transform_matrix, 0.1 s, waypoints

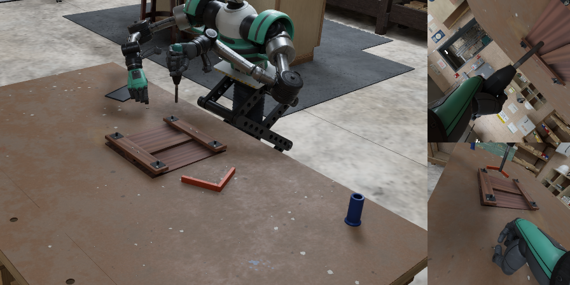R 522 -22 786, -20 12 -97, 55 84 -1, 0, tips 18 36 106, 18 58 108, 7 43 74, -10 41 66, -21 39 59. L 595 244 1022, 69 71 -9, -69 70 19, 0, tips 36 -65 102, 20 -36 71, 5 -34 71, -9 -29 68, -21 -28 67. Base. Camera 1723 1672 1714, -60 -65 -47, -75 66 5
right matrix: -0.813 0.549 -0.196 0.522 0.537 0.836 0.116 -0.022 0.227 -0.011 -0.974 0.786; gripper: 0.000; thumb: 0.018 0.036 0.106; index: 0.018 0.058 0.108; middle: 0.007 0.043 0.074; ring: -0.010 0.041 0.066; little: -0.021 0.039 0.059
left matrix: -0.195 -0.693 0.694 0.595 0.067 0.696 0.715 0.244 -0.978 0.186 -0.090 1.022; gripper: 0.000; thumb: 0.036 -0.065 0.102; index: 0.020 -0.036 0.071; middle: 0.005 -0.034 0.071; ring: -0.009 -0.029 0.068; little: -0.021 -0.028 0.067
base: 0.000 0.000 0.000

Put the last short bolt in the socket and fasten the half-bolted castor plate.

right matrix: -0.822 0.534 -0.196 0.520 0.522 0.846 0.114 -0.021 0.227 -0.008 -0.974 0.763; index: 0.018 0.057 0.108
left matrix: -0.207 -0.690 0.694 0.595 0.053 0.700 0.712 0.244 -0.977 0.184 -0.109 1.023; thumb: 0.034 -0.069 0.099; index: 0.021 -0.045 0.053; middle: 0.005 -0.045 0.057; ring: -0.010 -0.040 0.051; little: -0.023 -0.041 0.047
